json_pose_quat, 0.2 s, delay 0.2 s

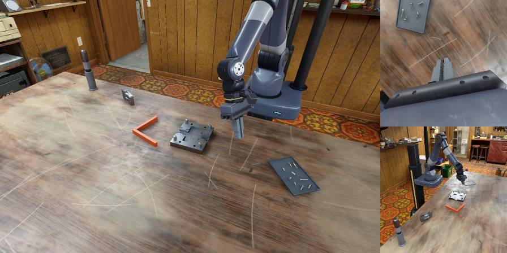R 503 -25 845, 21 31 -93, 93 -37 9, 6. Base. Camera 1113 52 1318, -74 -32 -60, -41 91 2
{"arm": {"position": [0.503, -0.025, 0.845], "rotation": [0.068, -0.807, -0.559, -0.177], "gripper": 0.006}, "base": [0.000, 0.000, 0.000]}

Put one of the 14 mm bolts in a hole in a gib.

{"arm": {"position": [0.508, -0.117, 0.845], "rotation": [0.000, -0.774, -0.630, -0.062], "gripper": 0.000}}
